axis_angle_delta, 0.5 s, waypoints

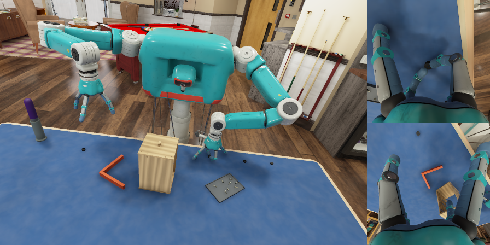R 384 -321 268, 0 0 -100, 1 100 0, 126, tips 0 -73 123, 95 0 110, 0 72 123, -95 0 110. L 269 180 3, 0 0 -100, -92 -40 0, 11, tips 0 12 111, 88 0 115, 0 -12 111, -92 0 112. Base. Camera 1038 39 695, -83 -1 -55, -9 99 11

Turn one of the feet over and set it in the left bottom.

right position: 0.6 4.2 2.0; rotation: 0.54 0.10 -0.83 22.0; gripper: 9.4; thumb: 0.0 1.7 0.0; index: 0.2 0.0 -0.1; middle: 0.0 -2.2 0.0; ring: -0.1 0.0 -0.1
left position: 1.1 -0.8 3.7; rotation: -0.64 0.05 0.76 11.7; gripper: 0.8; thumb: 0.0 -0.1 -0.1; index: 0.0 0.0 0.0; middle: 0.0 0.2 -0.1; ring: -0.1 0.0 0.0
base: 0.0 0.0 0.0
